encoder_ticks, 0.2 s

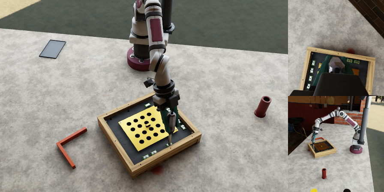R joints -14 42 74 -1 55 -53, 532 180 170, 24 25 -94, 70 -71 -1, 29. Camera 1135 170 966, -67 -10 -73, -15 99 0
1885,2524,2890,2038,2678,1444,29

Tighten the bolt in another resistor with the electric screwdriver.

1885,2523,2890,2037,2681,1445,0
